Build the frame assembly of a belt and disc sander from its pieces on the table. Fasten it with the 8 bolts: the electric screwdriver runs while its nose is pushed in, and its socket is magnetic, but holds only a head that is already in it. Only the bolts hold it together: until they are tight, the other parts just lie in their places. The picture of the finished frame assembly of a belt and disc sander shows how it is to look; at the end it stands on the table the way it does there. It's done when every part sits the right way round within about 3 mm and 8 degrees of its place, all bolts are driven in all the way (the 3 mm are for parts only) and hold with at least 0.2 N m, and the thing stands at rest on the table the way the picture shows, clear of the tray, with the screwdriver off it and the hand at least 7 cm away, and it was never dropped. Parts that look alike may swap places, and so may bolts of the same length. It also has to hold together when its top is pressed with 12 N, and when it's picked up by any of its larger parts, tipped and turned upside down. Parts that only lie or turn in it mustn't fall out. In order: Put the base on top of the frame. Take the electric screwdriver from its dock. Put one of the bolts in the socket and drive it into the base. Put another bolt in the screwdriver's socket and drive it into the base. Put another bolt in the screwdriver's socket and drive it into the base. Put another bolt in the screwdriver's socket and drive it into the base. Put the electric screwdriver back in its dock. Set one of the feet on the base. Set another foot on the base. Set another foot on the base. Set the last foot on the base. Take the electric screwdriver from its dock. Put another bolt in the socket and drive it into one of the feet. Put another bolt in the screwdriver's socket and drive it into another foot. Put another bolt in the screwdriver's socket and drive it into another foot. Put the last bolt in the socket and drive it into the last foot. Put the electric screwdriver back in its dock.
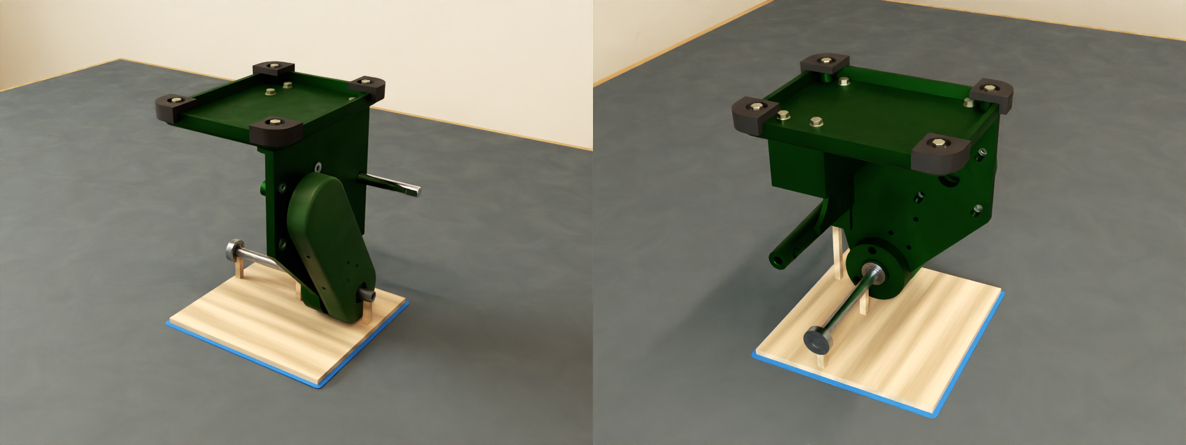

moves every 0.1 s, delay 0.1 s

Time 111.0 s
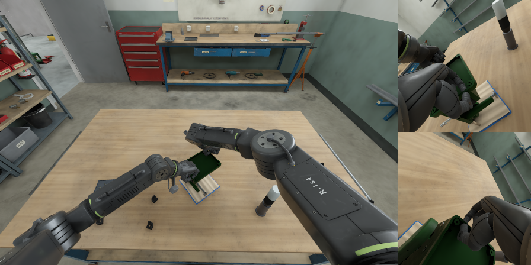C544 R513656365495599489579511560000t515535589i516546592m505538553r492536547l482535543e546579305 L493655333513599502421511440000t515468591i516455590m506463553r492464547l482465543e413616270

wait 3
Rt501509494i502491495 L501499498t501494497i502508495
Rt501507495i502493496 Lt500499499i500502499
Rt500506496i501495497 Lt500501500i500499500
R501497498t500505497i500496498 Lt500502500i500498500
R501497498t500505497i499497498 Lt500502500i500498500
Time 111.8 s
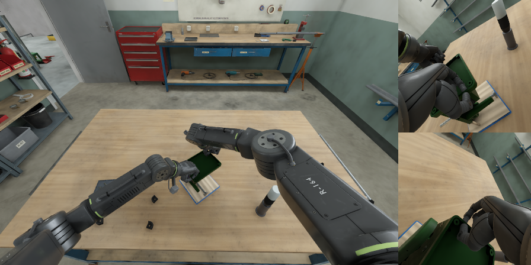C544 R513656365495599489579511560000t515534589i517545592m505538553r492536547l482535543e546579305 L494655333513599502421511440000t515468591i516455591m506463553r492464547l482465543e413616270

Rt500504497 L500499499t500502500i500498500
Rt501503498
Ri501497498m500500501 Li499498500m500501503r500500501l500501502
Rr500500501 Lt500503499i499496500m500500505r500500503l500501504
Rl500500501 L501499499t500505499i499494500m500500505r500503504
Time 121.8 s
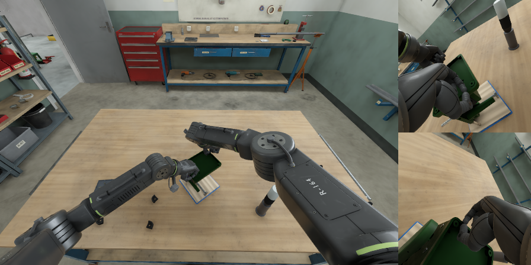C543 R513651368495599489580511559000t514533589i516546591m505537555r492535550l482534545e545576306 L493650336513599502421511440000t515468590i516456590m505463556r492465550l482466545e412611273

R501500502 L501499502
hold
L501500501
hold
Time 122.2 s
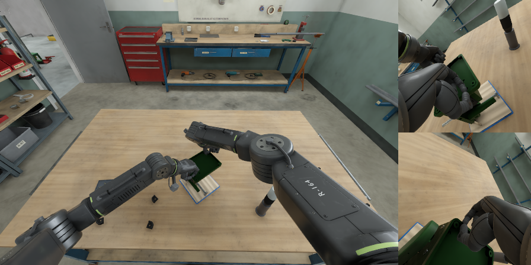C543 R513652368495599489580511559000t514533589i516545591m506537556r492535550l482534545e544578305 L493650337513599502421511440000t515468590i516456590m505463556r492465550l482466545e413611274

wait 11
L501500500
L500500501500501500500
R501499499
R501500500500501500500 L499500501500501500500
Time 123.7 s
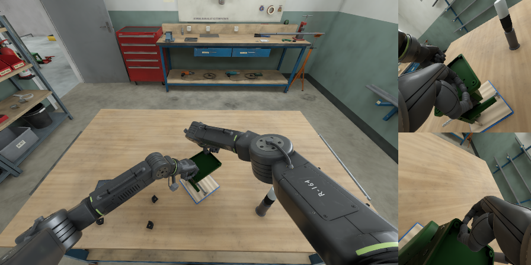C543 R513652368495599489580511559000t514533589i516545591m505537556r492535550l482534545e544578305 L493650337513599502420511441000t515467590i516456590m505463556r492465550l482466545e413611274

hold
hold
hold
R501499499
L501500500
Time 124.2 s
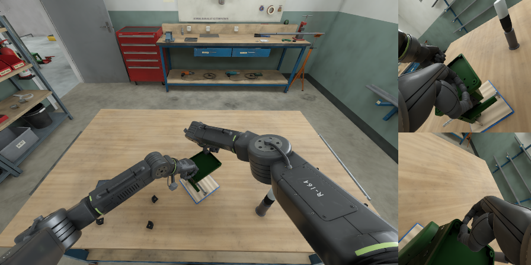C543 R513652369495599489581511558000t514533589i516545591m505537556r492535550l482534545e543578305 L492650337513599502420512441000t515467590i516455591m505463556r492465550l482466545e412611274

Ri500498499
Lt500497499
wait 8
R500500499 L500500499500501500500
R500500499500501500500 L499500500
hold
R500499499 L499499501
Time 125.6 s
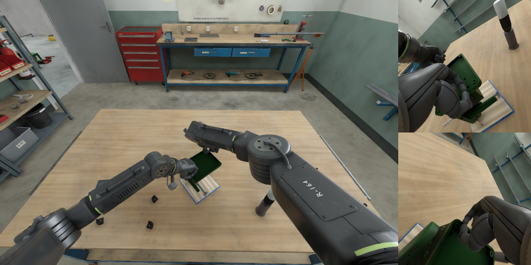C543 R513652369495599489581511557000t514533589i516545591m505537556r492535550l482534545e542578305 L492650337513599502420512442000t515467590i516455591m505463556r492465550l482466545e412610274

L499499500
hold
hold
hold
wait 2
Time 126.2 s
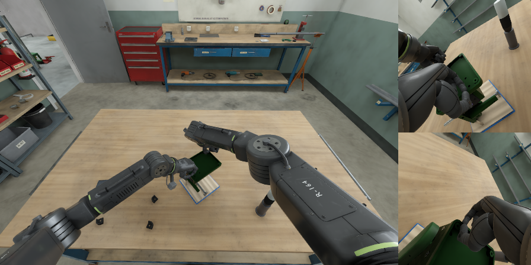C543 R513651369495599489581511557000t514533589i516545591m505537556r492535550l482534545e542578305 L492650338513599502420512442000t515466590i516455591m505463556r492465550l482466545e412610274

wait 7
L500500499500501500500
R500500499500501500500 L500500500
L499500500
R499500499 L499500501
hold
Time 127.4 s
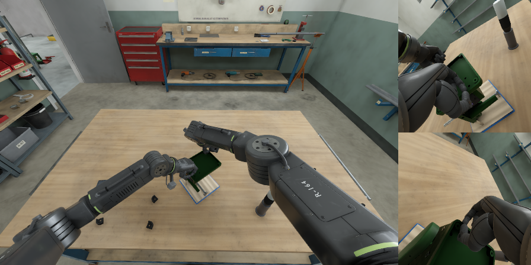C543 R513651369495599489582511556000t514533589i516545591m505537556r492535550l482534545e541578305 L491650338513599502419511442000t515466590i516454591m505463556r492465550l482466545e411610274

hold
Rt501502500
hold
hold
L500500499
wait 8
L500500500500501500500
R500500499500501500500
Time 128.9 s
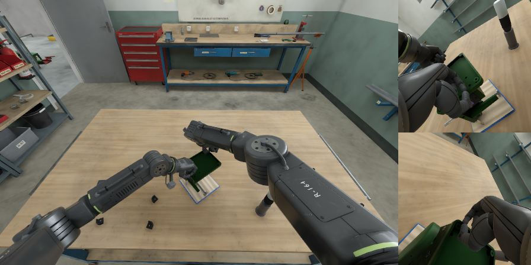C543 R512651369495599489582511556000t514534589i516545591m505537556r492535550l482534545e541578305 L491650338513599501419511443000t515466590i516454591m505463556r492465550l482466545e411610274

L499500501
L498500501500501500500
R500500499500501500500
hold
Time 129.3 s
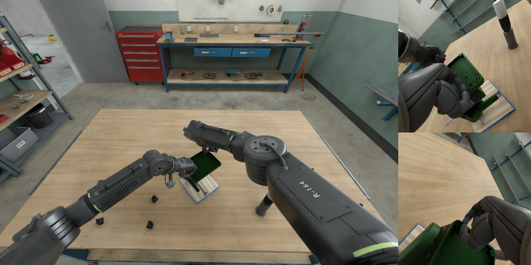C543 R512652369494599489582511556000t514534590i516545591m505537556r492535550l482534545e540578304 L491650339513599501418511444000t515466590i516454591m505463556r492465550l482466545e411610275

R500499499
hold
Rt501502499
hold
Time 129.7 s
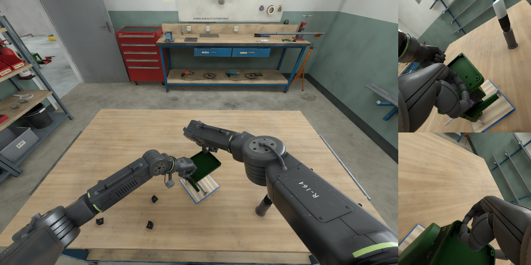C543 R512651369494599489583511555000t514534590i516545591m505537556r492535550l482534545e540578304 L490650339513599501418511444000t515466590i516454591m505463556r492465550l482466545e411609275

hold
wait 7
L501500499500501500500
R502501498500501500500 L500500500
R503501498500502500500 L500500500500502500500
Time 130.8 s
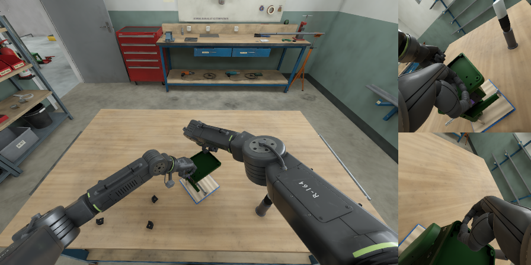C543 R512651370494599489583511555000t514534589i516545591m505537556r492535550l482534545e540578304 L491650339513599501418511444000t515466590i516454591m505463556r492465550l482466545e411609275

L500500501
hold
R503500499500501500500 L501500500500501500500
R502500499
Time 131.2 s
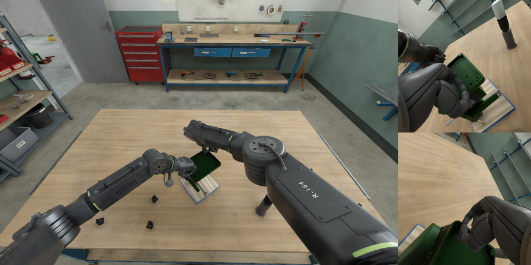C543 R512651369494599489584511554000t515533589i516544591m505537556r492535550l482534545e540579304 L490650339513599501417511445000t515466590i516455591m505463556r492465550l482466545e411609276

hold
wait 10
R503500499500501500500 L501500500
R503500499500502500500 L501500501500502501500
R504500499
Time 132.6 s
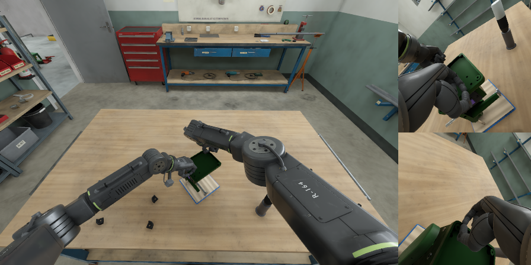C543 R513651369494599489584511553000t514533590i516544591m505537556r492535550l482534545e539579304 L490650339513599501417512446000t515466590i516455591m505463556r492465550l482466545e412609276

L501500501
hold
R502500499
hold
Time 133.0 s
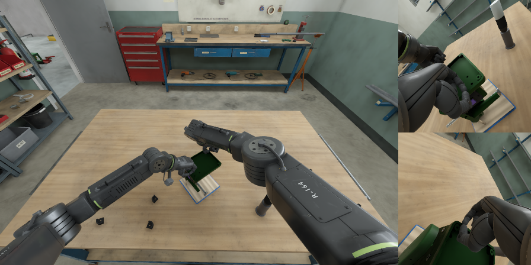C543 R513651370494599489585511552000t514532590i516544590m506537556r492535550l482534545e540579304 L490650340513599500416511447000t515466590i516455591m505463556r492465550l482466545e412609277

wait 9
Rt500502500 Lt500499500i500501500
Rt500500499i500499500 Lt500501500i500501500
Rt500499500i500501500 Li500499500
hold
Li500499500
R501498499 L501499499
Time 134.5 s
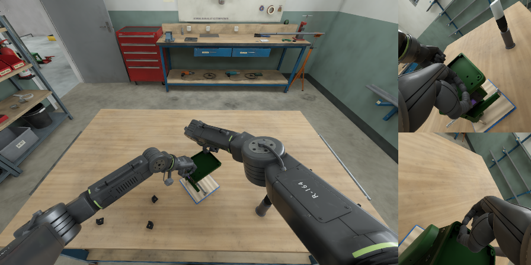C543 R513652369494599489585511552000t514531590i516545590m505537556r492535550l482534545e539579304 L490650340512599500416511447000t515467590i516454590m505463556r492465550l482466545e412609276

R501497499t500498500i499502500 L501498499t500502500i500498500
R501496499i500502500 L501497499
Rt501494500i500505500 Lt500505500i499496500
Rt501495500 Li499496500m500500503r500501502l500501502
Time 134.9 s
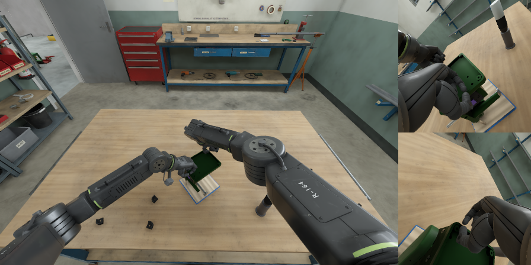C543 R513651370494599489585511552001t514529590i516547590m505537556r492535550l482534545e540578304 L490650340512599500416511447000t515470590i516452590m505463556r492465550l482466545e412608276

Rt500497500i499503500 Lt500503501i499496501m500500504r500501504l500501503
Rt500499500 Lt500502501m500500505r500501504l500501504
L500499499m500500504r500500503
Rt500501500i500501500m500500502r500500502l500499501 Lm500500502r500500502
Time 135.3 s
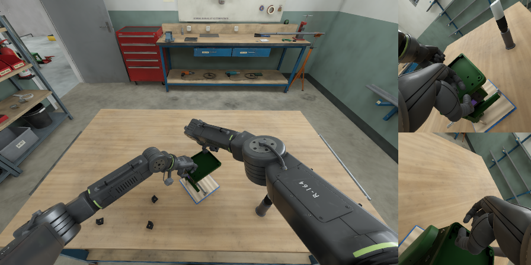C543 R513651370494599489585511552005t514526590i515550590m505537556r492535550l482534545e540578304 L490650340513599500416511447005t515473591i515448591m505463561r492466554l482467549e411608276

Lm500500502l500500501
hold
Rl500500501
R501499498
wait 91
R501497498t500499501i499501501m500499502r500499501l500500501 L501497499t500501500i500499500
R501493498m500499504r500499502l500500502e500494502 L501494499
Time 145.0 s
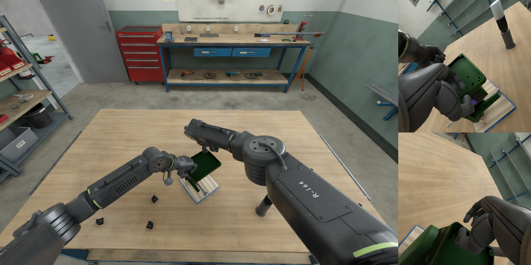C543 R513651369494599489585511552005t514527590i515551591m505537558r492535552l482533547e540578304 L490649340513599500416511447005t515474591i515448592m505463562r492466555l482467550e411608276

R501487498i499502501m500499503r500499503l500499503 L500488499501500499500i500499500
R501481497500500501500t500499500i500502500m500500502e510480507 L498483498t500501500
R502477495501499504500i500501500m500500502 L494479497501500497500
R504476490502498507500e533468510 L488479496501499493500
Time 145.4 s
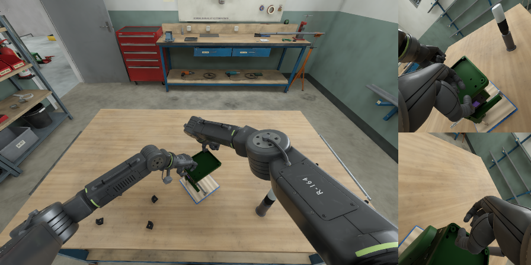C543 R513645369493599490585512552006t514526591i515554592m505536561r492534555l482532550e544572306 L489644339514599501416512447007t515475591i515447592m505463563r492466555l482467550e409607276

R507477485504497511500e544465508 L482481494501498489500
R510482478505496516500 L475487491501497484500
R511485474505495520500e561474498 L470492490501497481500
R511488472505494522500 L466495490501496478500
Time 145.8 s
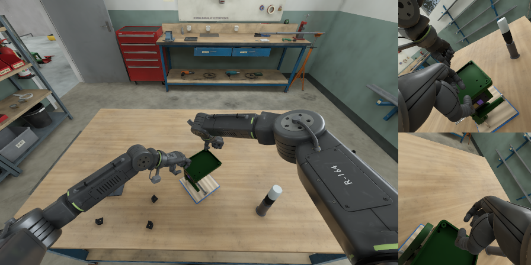C544 R515643362478597495579521558007t514525591i515554592m505536562r492534555l482532550e562565307 L483643336530595503421526444007t515475591i515447592m505463563r492466555l482467550e402609266

R511489472506494523500 L464497490501495477500
R512491471506494523500 L462499490502495478500
R512491472506493523500 L459500489502495480500t500499500
R511491472506493523500 L455502488503494484500
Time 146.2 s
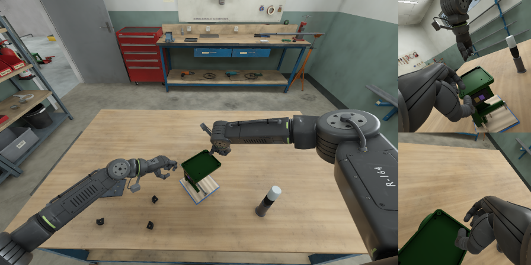C544 R518631356454589500568535565007t514525591i515554592m505536562r492534555l482532550e583555304 L471634335552585506433546442007t515475591i515447592m505463563r492466555l482467550e395600256

R510491473507493523500e552505474 L451506486503493489500
R510490473507494524500 L447511484504493496500
R510490473507493524500 L444515483504493502500
R510490473507493524500 L442517482503493507500e487487468
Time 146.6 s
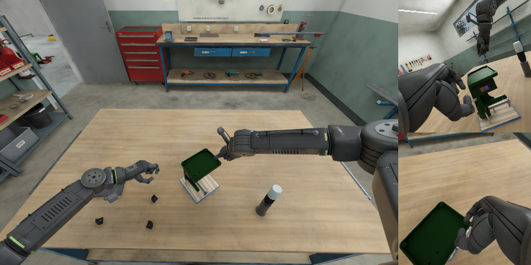C543 R520632348435576503554544571007t514525591i515554592m505536562r492534555l482532550e594560296 L455639331559580513441553440006t515474591i515447592m505463563r492466555l482467550e390605246

R510492473507493523500 L442520481503493509500
R509492474507493523500 L442521481503492511500
R509493474507493523500 L440522481503492511500e491486472
R509493474507494523500 L437521481504492512500
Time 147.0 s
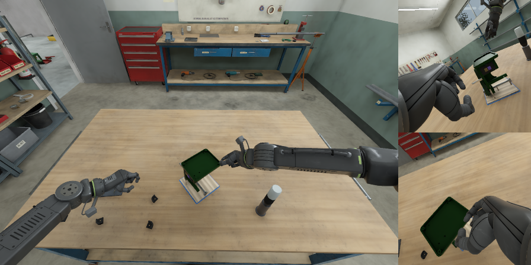C543 R522629339417556502536550579007t514525591i515554592m505536562r492534555l482532550e608565285 L435646326549585521441550436006t515474591i515447592m505463563r492466555l482467550e386602235

R509493473507494523500 L436521482504492512500
R509493473508493524500 L439520483503492512500
R509493474508493524500 L446518485502493511500
R510493474508493523500 L454515486502494509500e500497488
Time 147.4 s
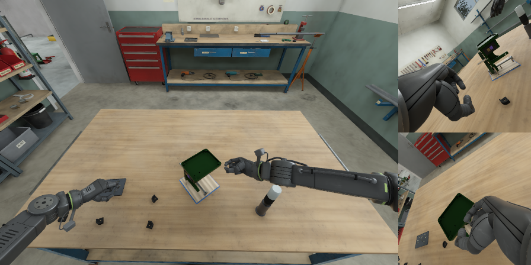C543 R524626330405532500516550585007t514525591i515554592m505536562r492534555l482532550e617571272 L414653321536589529441545433006t515474591i515447592m505463563r492466555l482467550e384599226

R510494474507494523500 L466511489502496507500
R509494474507494523500 L480507492
R510496473507494523500
R511499472508495521500
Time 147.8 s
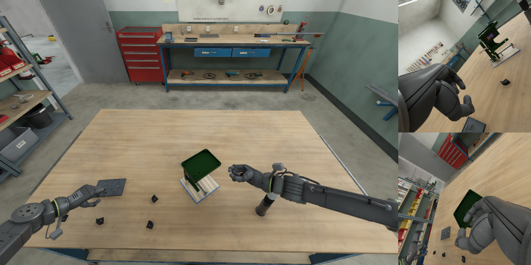C543 R527623321400503493495543590007t514525591i515554592m505536562r492534555l482532550e621580257 L403657318528590532441543432006t515474591i515447592m505463563r492466555l482467550e384598223

R514505471509497517500
R516513468510501512500
R519523464511505506500
R522534460511509500500
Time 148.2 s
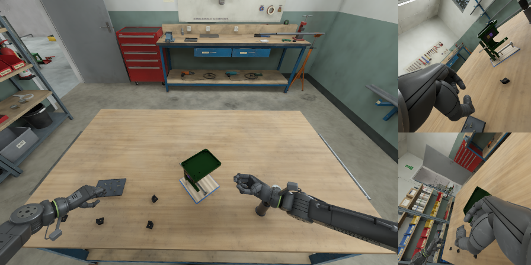C543 R531625312401489491488533594007t514525591i515554592m505536562r492534555l482532550e622584251 L403657318528591532441542432006t515474591i515447592m505463563r492466555l482467550e384598223

R524541457511511496500
R525546456511513493500
R525547455511513492500
R525547454511514492500
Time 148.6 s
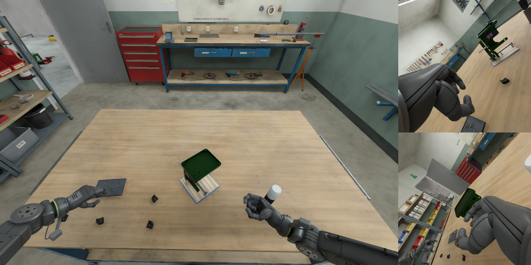C543 R540641296400496505504519598007t514525591i515554592m505536562r492534555l482532550e622589237 L403657318528591532441542432006t515474591i515447592m505463563r492466555l482467550e384598223

R525547452511514492500
R525547452512514492500
R525545455511514492500
R524539462510515493500
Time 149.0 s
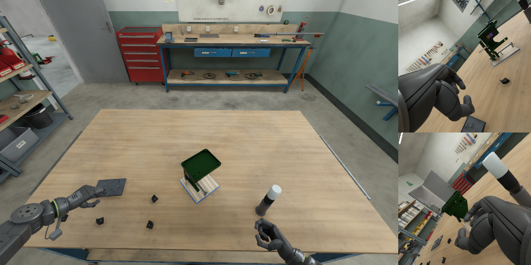C543 R549657281402503521521504598007t514525591i515554592m505536562r492534555l482532550e618595227 L403657318528591532441542432006t515474591i515447592m505463563r492466555l482467550e384598223

R523530473508517495500
R522520486505518497500
R522510498503520500500 L500500500
R522501510501522502500
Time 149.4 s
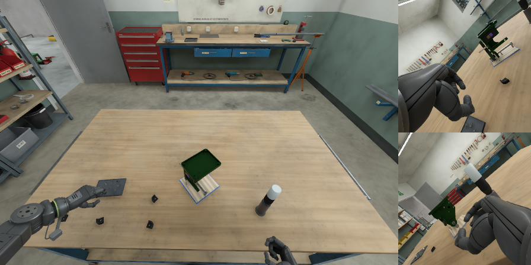C543 R557665276409506541541496591007t514525591i515554592m505536562r492534555l482532550e614600221 L403657318528591532441542432006t515474591i515447592m505463563r492466555l482467550e384598223

R521495517500524503500
R520492521499524503500
R520491522499524504500
R520491523500525504500
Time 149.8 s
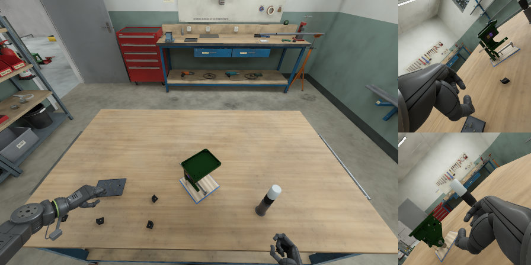C543 R564663282423504564564498577007t514525591i515554592m505536562r492534555l482532550e613601217 L403657318528591532441542432006t515474591i515447592m505463563r492466555l482467550e384598223

R520491524500525504500
R520490525500525504500
R521489524499524504500
R520490522499523504500e489510490
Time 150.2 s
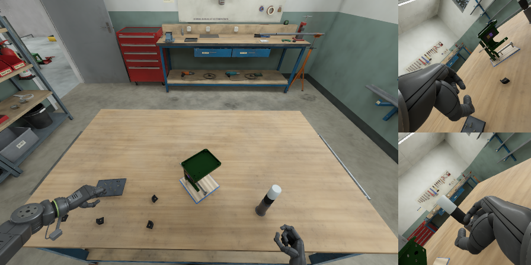C543 R572660291444501583583501556007t514525591i515554592m505536562r492534555l482532550e610603214 L403657318528591532441542432006t515474591i515447592m505463563r492466555l482467550e384598223

R518491520500521504500e485512487
R515493517500519503500
R511494513500514503500
R507496508500509502500
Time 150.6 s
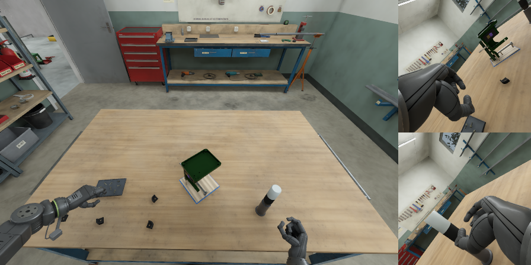C543 R578657297462500592592504538007t514525591i515554592m505536562r492534555l482532550e607605211 L403657318528591532441542432006t515474591i515447592m505463563r492466555l482467550e384598223

hold
R501499501
hold
hold
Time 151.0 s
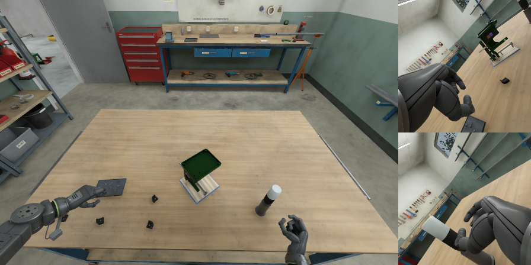C543 R579657299467500594594505533007t514525591i515554592m505536562r492534555l482532550e605607211 L403657318528591532441542432006t515474591i515447592m505463563r492466555l482467550e384598223

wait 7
Rt500499501i500502502m500500501r500500501
Rt501493508i499509510m499501511r500499506l500500502
Rt500480514i500523514m498514531r499503525l501499515
Rt500471512i502530510m498534540r497527544l499511534
Rt499472505i504525502m499547530r495552540l495539538
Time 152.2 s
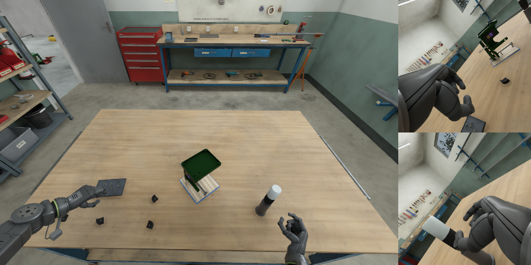C543 R579657299467500594594505533029t515513602i514570605m504541583r492533571l483531558e605607211 L403657318528591532441542432006t515474591i515447592m505463563r492466555l482467550e384598223

Rt498482499i503511499m500541513r498549523l491554522
Ri502504499m500524502r501529505l493545503
Rm500511500r502514498l499521495
Rl501508496
